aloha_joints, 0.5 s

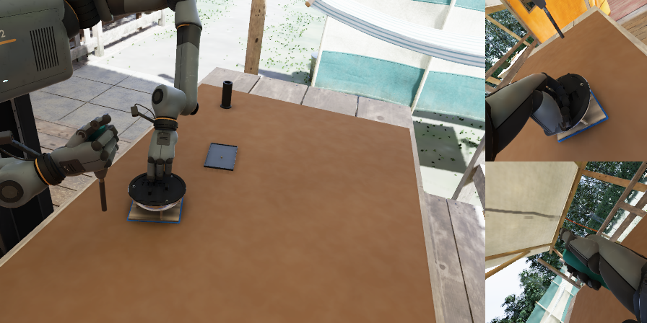R joints 6 58 -31 122 34 24 111, 517 -105 1084, -1 95 32, 98 -4 17, 0, tips 69 94 78, 24 36 85, 6 25 70, -12 22 62. L joints 94 64 -127 109 -45 1 140, 479 63 826, 0 -8 -100, -57 82 -7, 0, tips 17 -37 107, 24 -53 108, 6 -44 67, -13 -42 59. Torso joints 618. Base. Camera 1046 -617 1478, -35 76 -55, 87 48 10
[1.647, 1.109, -2.224, 1.910, -0.779, 0.014, 2.436, 0.00, 0.017, -0.037, 0.107, 0.024, -0.053, 0.108, 0.006, -0.044, 0.067, -0.013, -0.042, 0.059, 0.097, 1.011, -0.544, 2.131, 0.599, 0.414, 1.936, 0.00, 0.069, 0.094, 0.078, 0.024, 0.036, 0.085, 0.006, 0.025, 0.070, -0.012, 0.022, 0.062, 0.618, 0.000, 0.000, 0.000]

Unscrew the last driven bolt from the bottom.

[1.642, 1.108, -2.220, 1.907, -0.781, 0.017, 2.433, 0.00, 0.018, -0.040, 0.107, 0.024, -0.049, 0.106, 0.006, -0.044, 0.067, -0.013, -0.042, 0.060, 0.098, 1.014, -0.542, 2.134, 0.598, 0.408, 1.936, 0.00, 0.066, 0.095, 0.079, 0.024, 0.034, 0.079, 0.006, 0.026, 0.065, -0.012, 0.024, 0.057, 0.618, 0.000, 0.000, 0.000]
